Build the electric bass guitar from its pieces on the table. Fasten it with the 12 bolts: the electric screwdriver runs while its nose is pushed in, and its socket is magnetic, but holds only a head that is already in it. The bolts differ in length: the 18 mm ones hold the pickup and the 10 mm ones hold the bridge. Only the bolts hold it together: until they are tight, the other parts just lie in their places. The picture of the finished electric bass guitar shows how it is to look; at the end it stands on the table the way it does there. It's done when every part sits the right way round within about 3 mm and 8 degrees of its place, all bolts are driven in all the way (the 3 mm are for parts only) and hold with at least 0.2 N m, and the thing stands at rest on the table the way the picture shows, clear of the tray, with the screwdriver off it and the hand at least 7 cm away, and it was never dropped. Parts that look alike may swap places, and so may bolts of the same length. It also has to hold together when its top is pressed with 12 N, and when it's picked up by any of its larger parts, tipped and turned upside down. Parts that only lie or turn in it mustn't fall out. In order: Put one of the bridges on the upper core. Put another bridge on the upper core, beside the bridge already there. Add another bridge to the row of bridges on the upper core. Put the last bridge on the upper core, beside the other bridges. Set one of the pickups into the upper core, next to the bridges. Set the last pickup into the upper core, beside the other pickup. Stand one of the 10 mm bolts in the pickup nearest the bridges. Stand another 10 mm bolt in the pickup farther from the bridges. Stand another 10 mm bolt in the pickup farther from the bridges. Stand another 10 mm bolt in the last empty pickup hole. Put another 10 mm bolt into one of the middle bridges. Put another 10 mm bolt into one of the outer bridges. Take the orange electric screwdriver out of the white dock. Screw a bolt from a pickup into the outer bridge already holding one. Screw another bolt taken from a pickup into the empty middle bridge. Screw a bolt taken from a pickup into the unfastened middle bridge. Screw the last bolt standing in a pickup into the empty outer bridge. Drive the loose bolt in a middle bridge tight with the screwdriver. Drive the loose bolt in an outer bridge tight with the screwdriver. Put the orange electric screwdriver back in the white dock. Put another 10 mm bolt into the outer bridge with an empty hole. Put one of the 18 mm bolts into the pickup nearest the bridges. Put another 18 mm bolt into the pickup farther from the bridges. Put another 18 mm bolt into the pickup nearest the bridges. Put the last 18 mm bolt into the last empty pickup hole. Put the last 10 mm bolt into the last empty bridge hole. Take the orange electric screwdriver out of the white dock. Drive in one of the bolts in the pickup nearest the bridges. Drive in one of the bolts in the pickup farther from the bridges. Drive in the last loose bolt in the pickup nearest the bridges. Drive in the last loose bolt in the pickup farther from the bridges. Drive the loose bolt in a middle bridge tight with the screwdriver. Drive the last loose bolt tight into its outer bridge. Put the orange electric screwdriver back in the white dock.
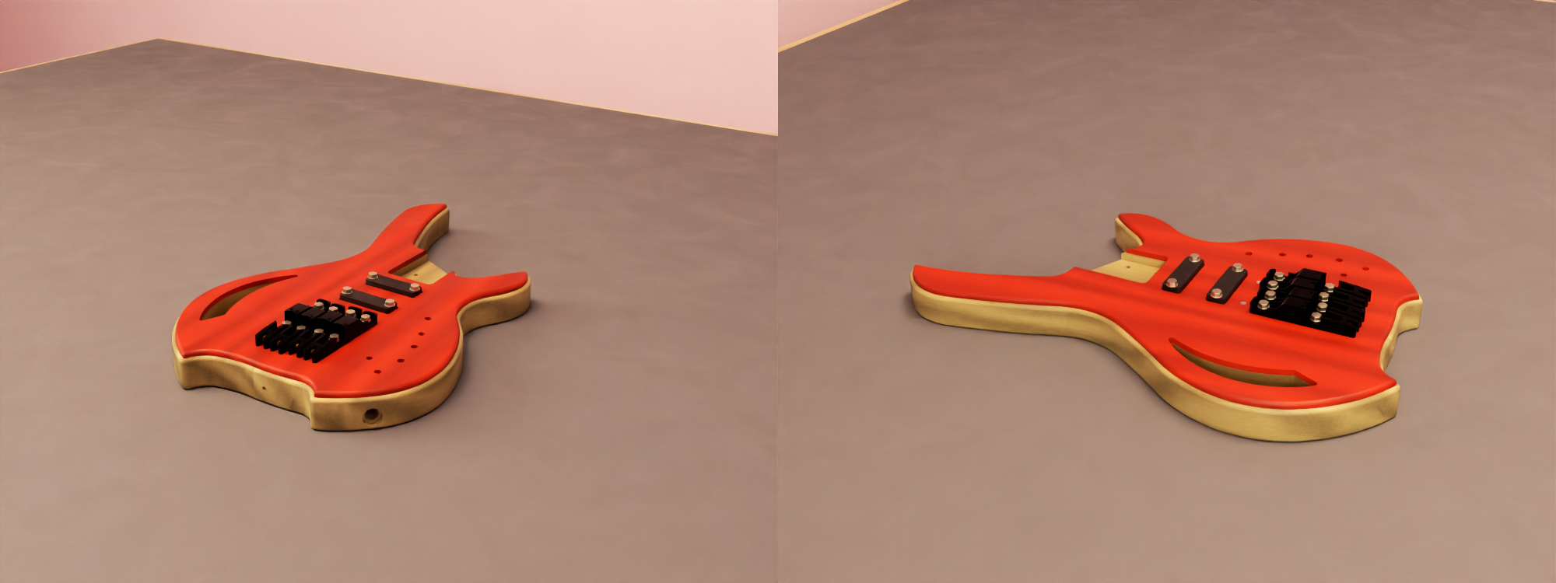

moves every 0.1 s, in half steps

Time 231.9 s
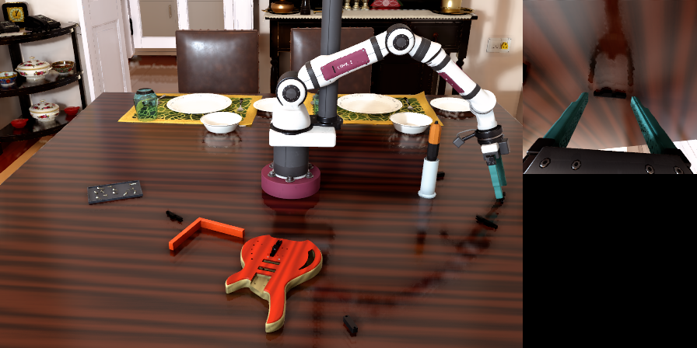C525 R660672584529594485548500588074

R500520500
R500520500
R500516500
R500510500
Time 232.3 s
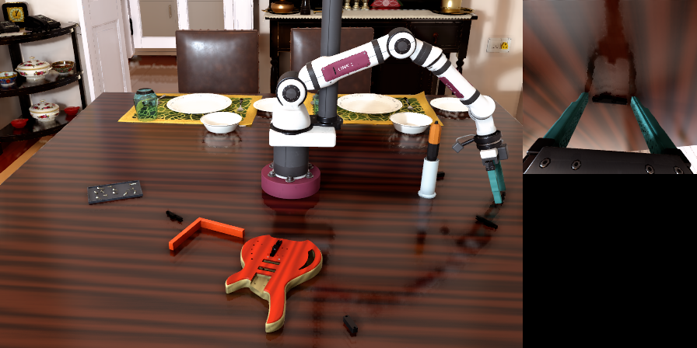C525 R660676584529594485548500588074

R500508500500500500483
hold
hold
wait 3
R500500500500500500490
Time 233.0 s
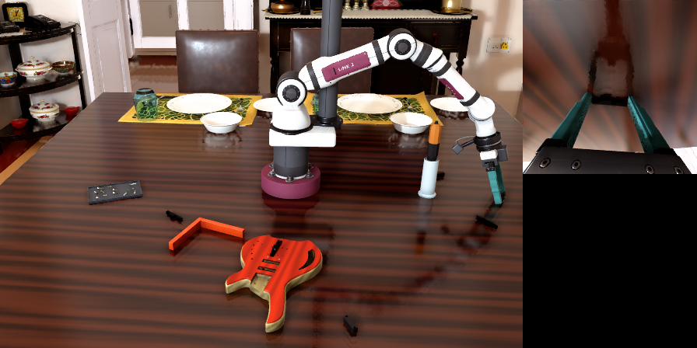C525 R660677584529594485548500588063

hold
hold
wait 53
R500494500
R500484500
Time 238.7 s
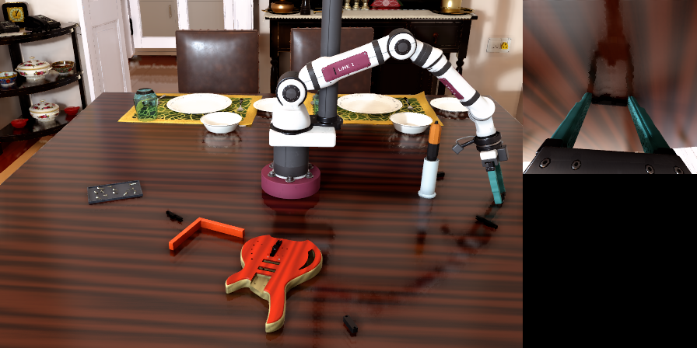C525 R660676584529594485548500588063

R500466500
R500452498
R495436495500500502500
R490420489499500504500
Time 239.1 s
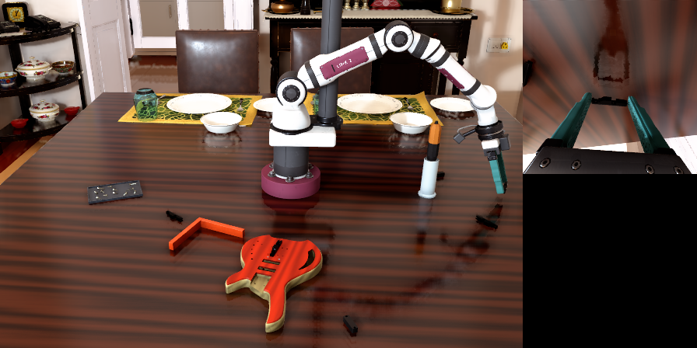C525 R660667584529594485548500588063

R479410481499502508500
R468406474499502510500
R453412470502502514500
R439422468505500518500
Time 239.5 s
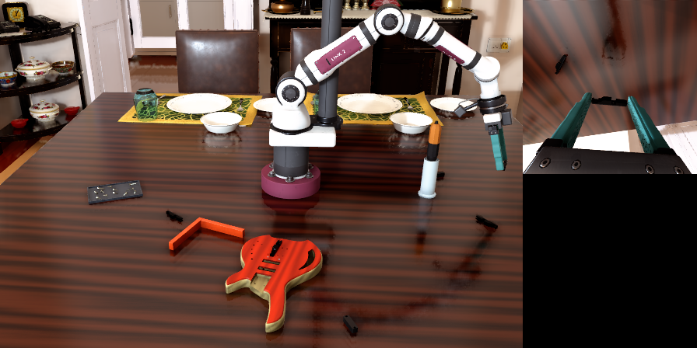C525 R654648579524596485548502588063

R424436466505500521500
R414448466507500523500
R408462463510500525500
R404472461510498527500
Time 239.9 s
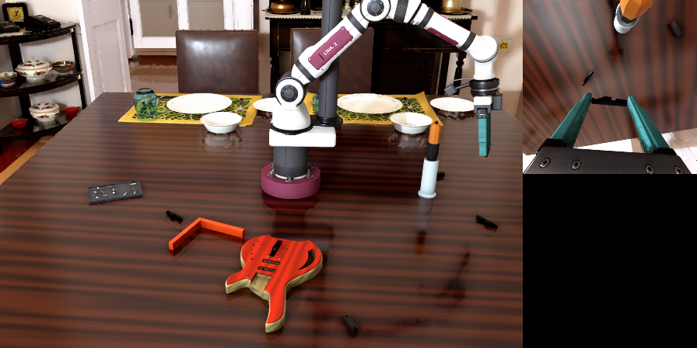C525 R636636572510599490547504588063

R399482458510498529500
R398490454512498531500
R400496450513500533500
R402498447511500533500
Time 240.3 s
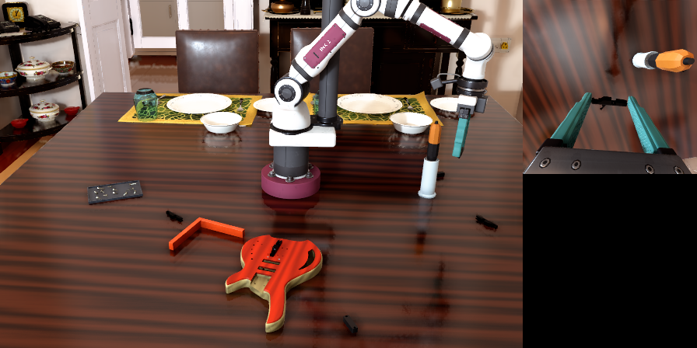C525 R616634563491600499545505589063

R403500445511500533500
R403500443513500535500
R403498445513500535500
R402498447511498533500
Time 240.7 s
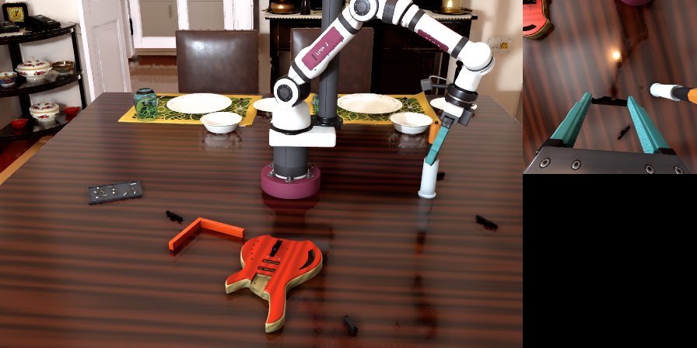C525 R595633552469595508544506590063

R400498450510498531500
R398498452512498531500
R398496452512498531500
R398496454512496531500
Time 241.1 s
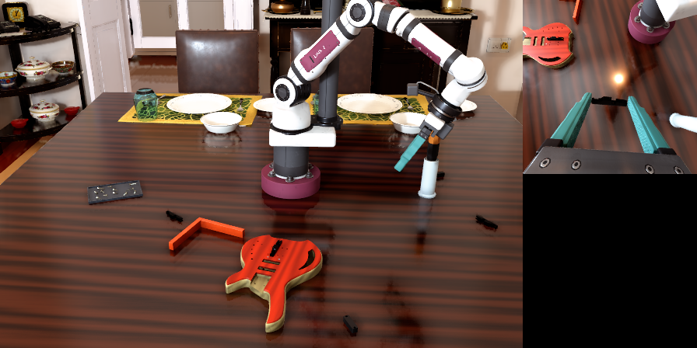C525 R574633542451586516541507591063

R399496456512496529500
R397496456512498529500
R398498454512498531500
R402498451512498531500
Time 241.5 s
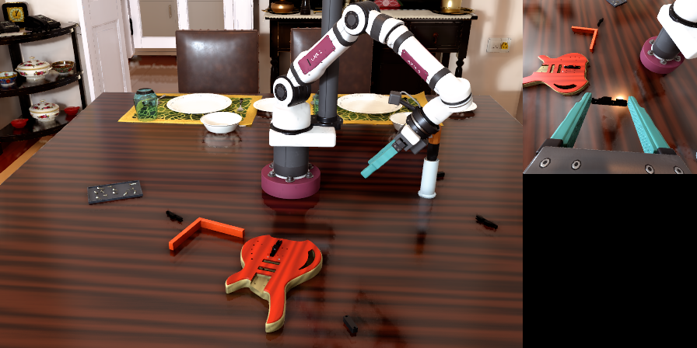C525 R556632534437575522539506592063

R406504449512498531500
R408510446512498529500
R409520444512498529500
R415530445512498529500
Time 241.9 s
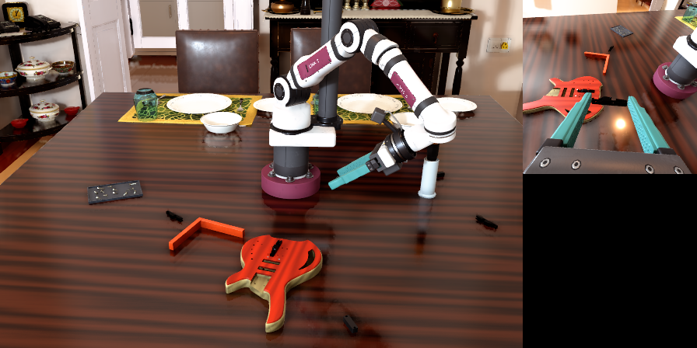C525 R536633523424559528538504592063

R420544449512496527500
R423556454511496523500
R433564467511496519500
R446572477508494515500
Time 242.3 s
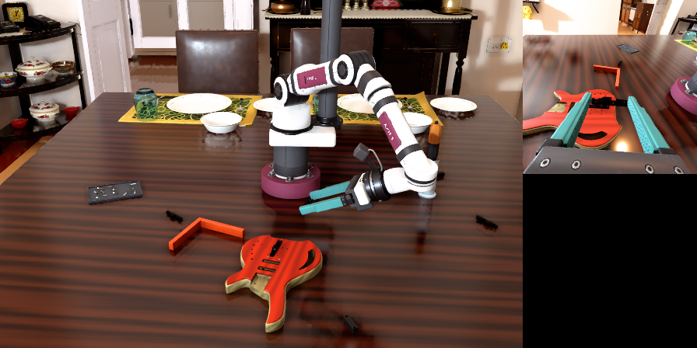C525 R518644513415540533537502593063

R460574486506494511500
R471570492503496506500
R481562497502498502500
R490554497
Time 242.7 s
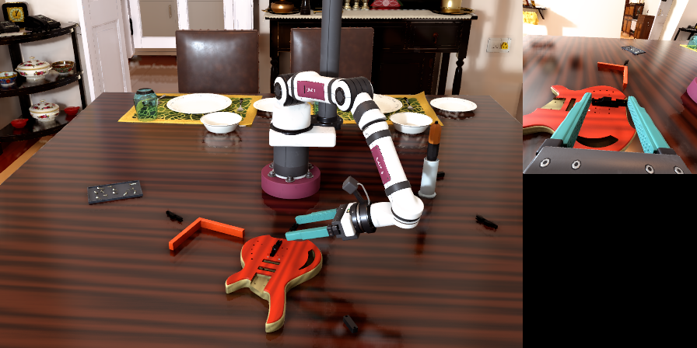C525 R511659512412534533535500594063

R496542499500498500500
R498530500
R500518498
hold
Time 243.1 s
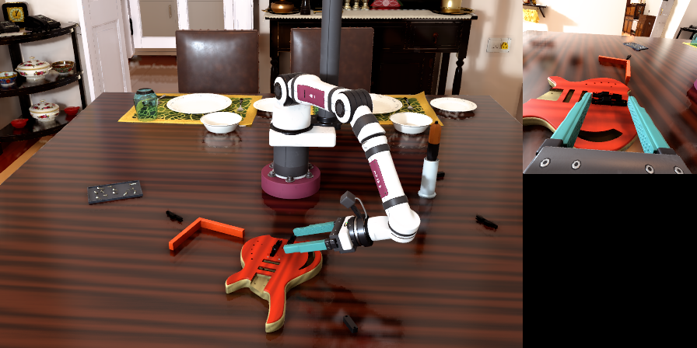C525 R511665511411533532534500594063

R500502500
hold
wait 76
R498500500
R494504503
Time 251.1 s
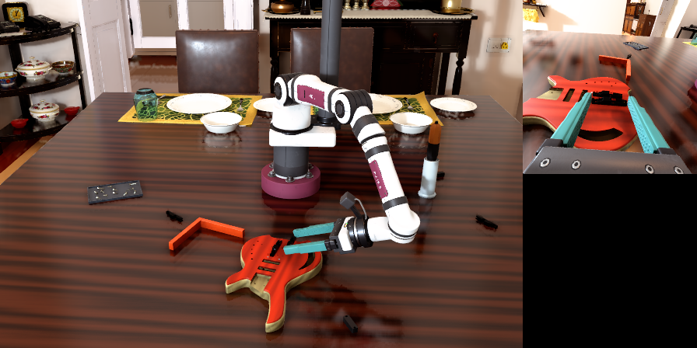C525 R511666511411534532534500594063

R490508503
R484510504498500502500
R481510507
R481510507
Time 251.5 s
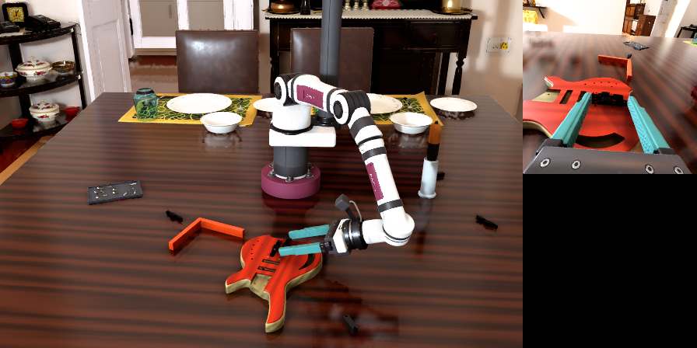C525 R507668513411533532534501594063

R486510504
R492508503
R498506500
R500504500
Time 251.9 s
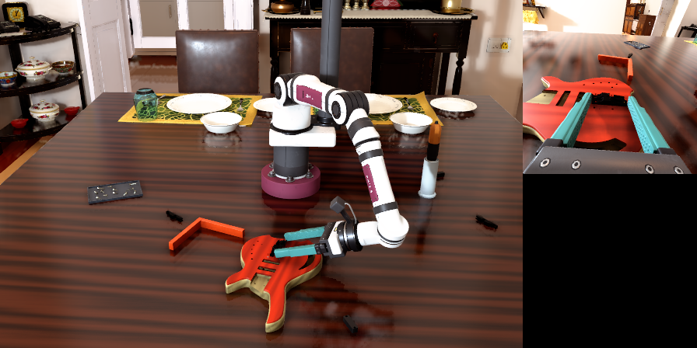C525 R505669513411533532534502594063

hold
hold
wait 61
R500502498
R499502496
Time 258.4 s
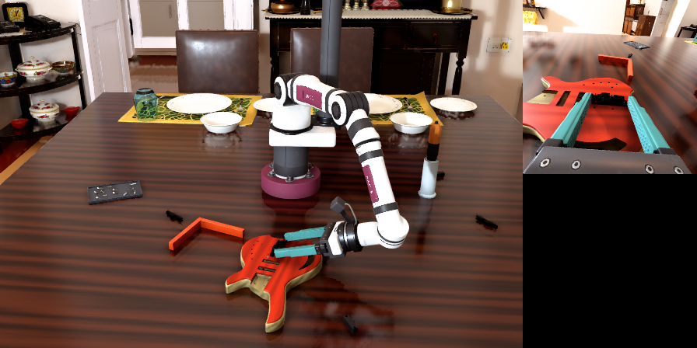C525 R505669513411532532534502594063

hold
R500502498500500500500
hold
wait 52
R500500498500500500514
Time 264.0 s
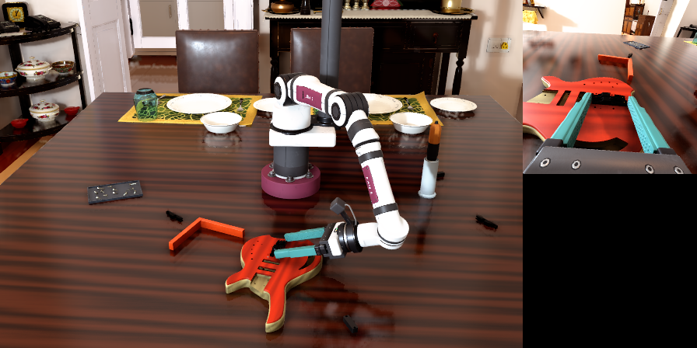C525 R505669513411532532534501594063

R500500498500500500511
hold
hold
hold
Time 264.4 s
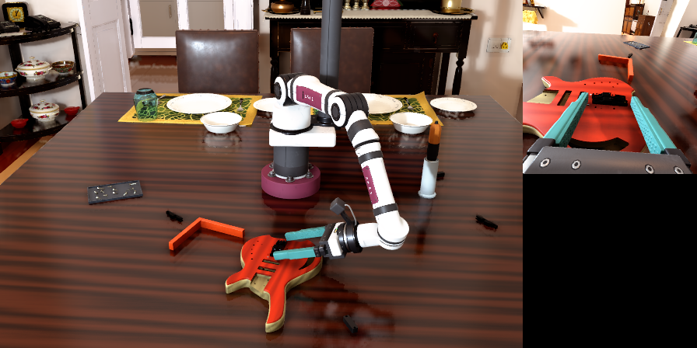C525 R505669513411532532534501594074

hold
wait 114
R500494500
R500484500
R514474502501498494500
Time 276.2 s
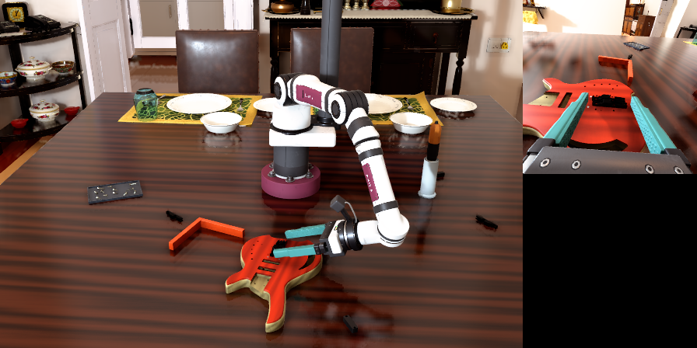C525 R506667513411533532534501594074

R533468505502496488500
R558470512503492481500
R579478517504490473500
R592488523505490467500
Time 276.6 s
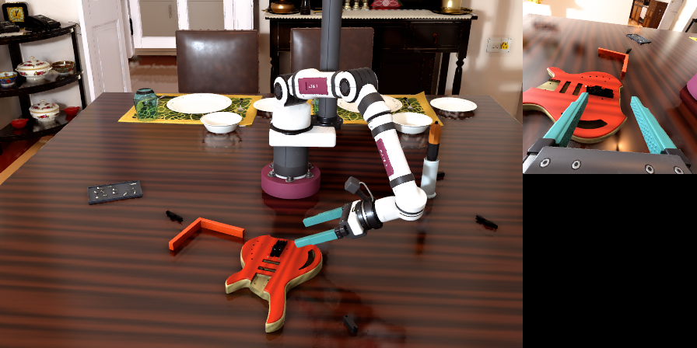C525 R517662515414544528528495596074

R596494525505488465500
R599498526505488463500
R601502528505488463500
R599504526505488463500
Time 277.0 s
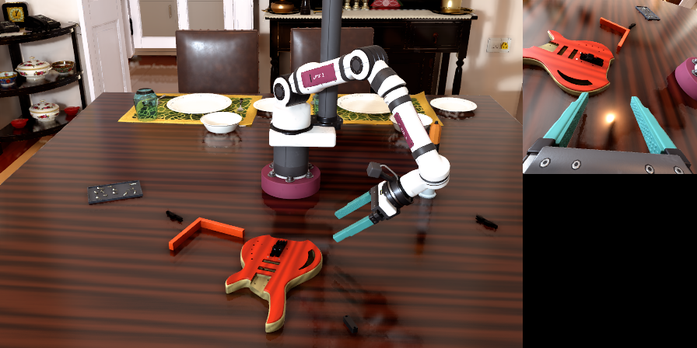C525 R540662521427565521515486598074

R599506526505488463500
R599506526505488461500
R599506528505486461500
R601506530505486461500
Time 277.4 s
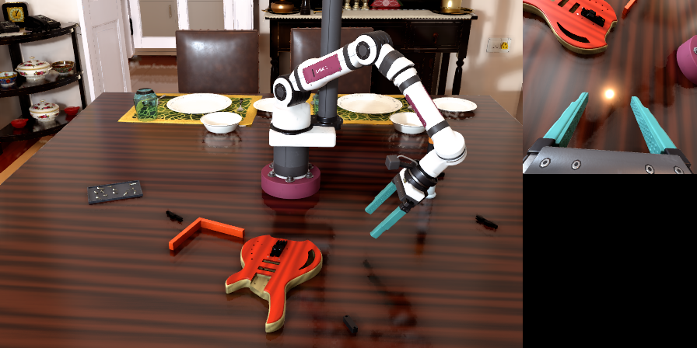C525 R558663526443580517502481598074

R601506530505488461500
R601504530505488461500
R601504530505486461500
R599504530505486461500
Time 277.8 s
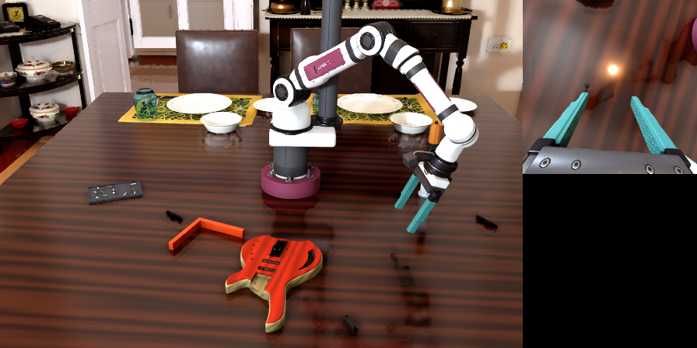C525 R580663532464592514487480597074

R599504530505486461500
R599502530503486461500
R599502530503488461500
R602504532503488461500
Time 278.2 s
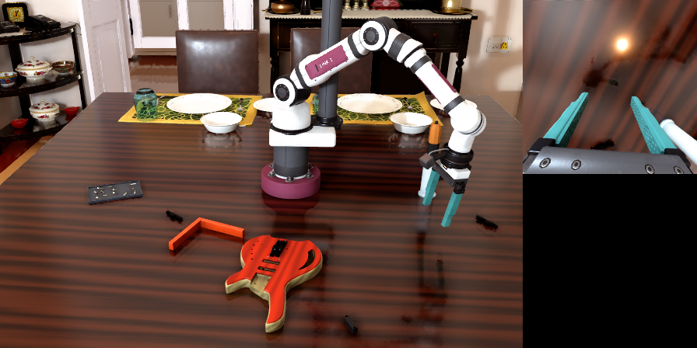C525 R603664539490599514471484594074

R604504532502486459500
R600506532503486461500
R595508531503488463500
R587512528501490467500
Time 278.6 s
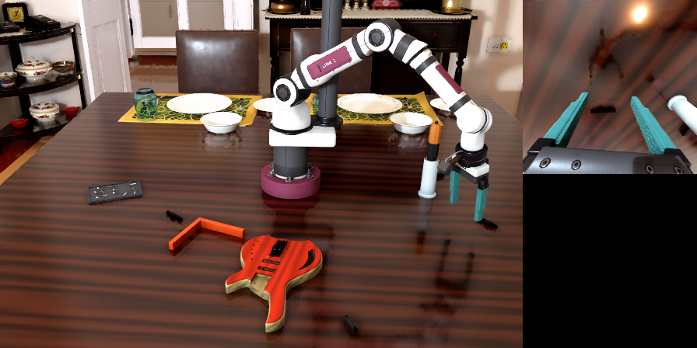C525 R623665546514598515458492591074

R576514524500490472500
R561518520501492476500
R547522516501494482500
R532520510500498488500
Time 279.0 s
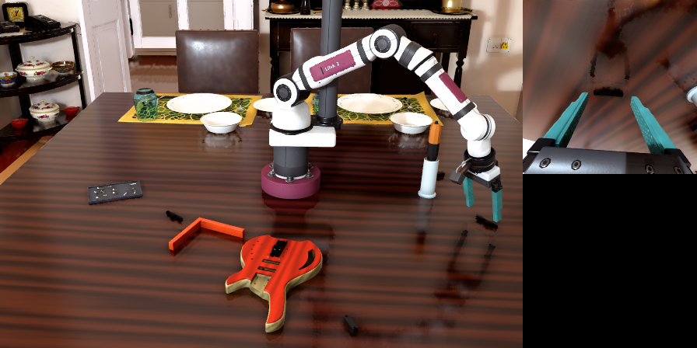C525 R634668550526595516453498588074

R517518506499498492500
R507512503
hold
hold
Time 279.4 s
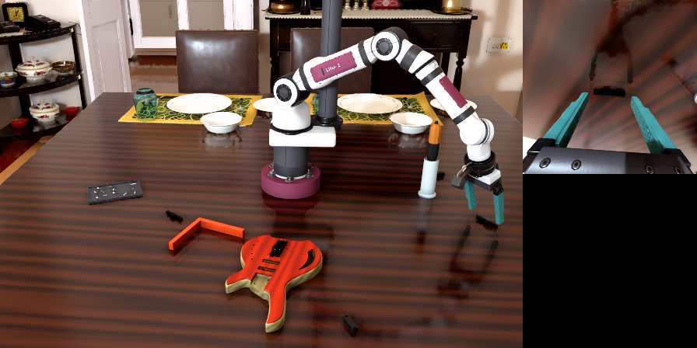C525 R637671551529594516452500588074

hold
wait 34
R502502500
R502508500
R500514500
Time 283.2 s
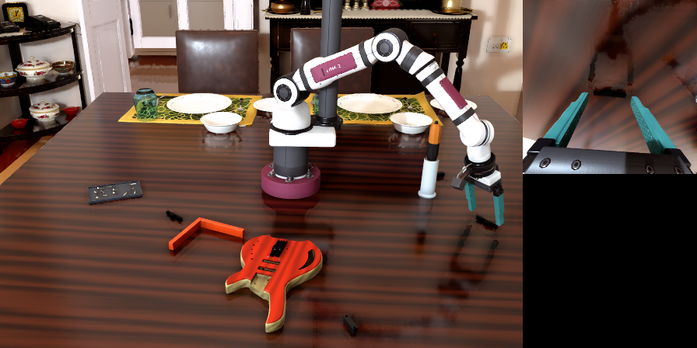C525 R637672551529594516452500588074

R500518498
R500518498
R500518498
R500514498
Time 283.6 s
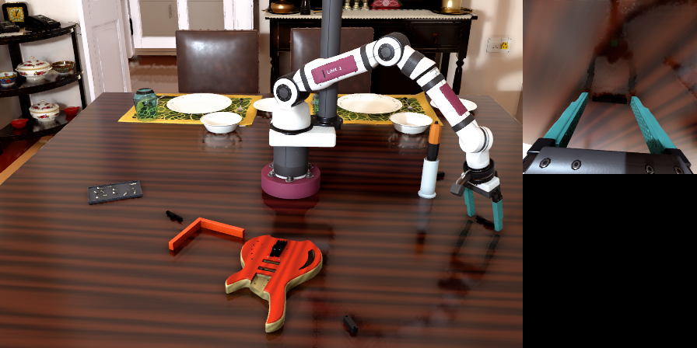C525 R637675550529594516452500588074

R500510500
R500506500500500500483
hold
hold
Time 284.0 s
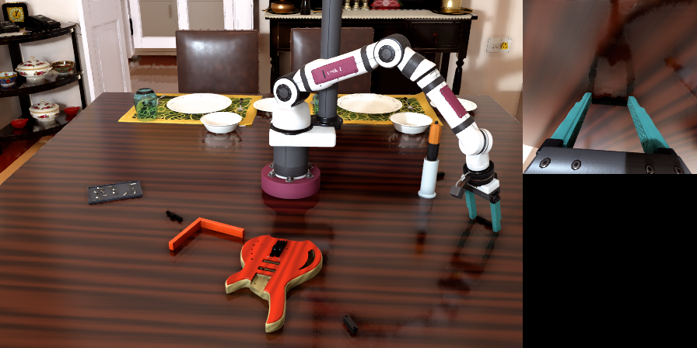C525 R637677550529594516452500588063

hold
hold
hold
R500502502500500500490
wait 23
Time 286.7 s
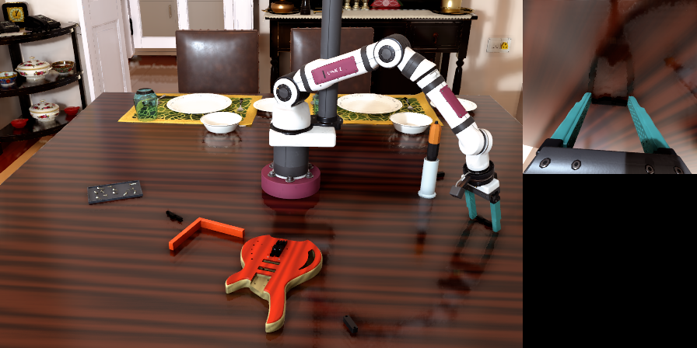C525 R637677550529594516452499588063

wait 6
R500496500
R498486500
R492470497500500502500
R483458492501502506500
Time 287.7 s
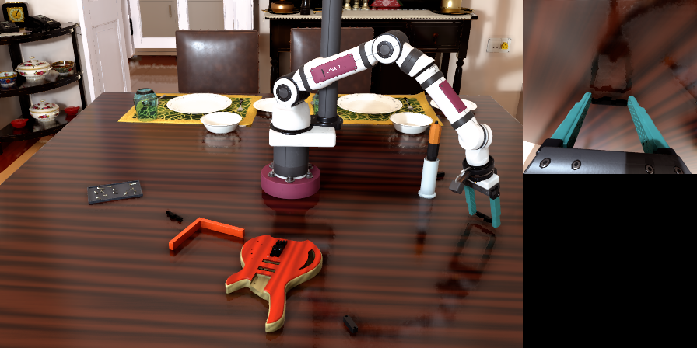C525 R636674550529594516453499588063

R461458483500506516500
R436460475501508524500
R417468467500510530500
R408478465499512535500
